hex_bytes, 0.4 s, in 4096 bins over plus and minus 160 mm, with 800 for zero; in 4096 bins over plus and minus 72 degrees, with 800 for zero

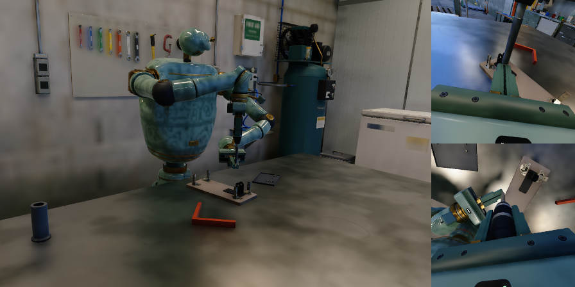R 94 217 1231, 0 100 0, -5 0 -100, 33. L 94 354 1242, 12 17 -98, -99 0 -12, 2. Base. Camera 447, 1 21 98, 100 -4 0

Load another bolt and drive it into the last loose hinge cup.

80F803845800800800FFE7FF80080080180A807FED800800800
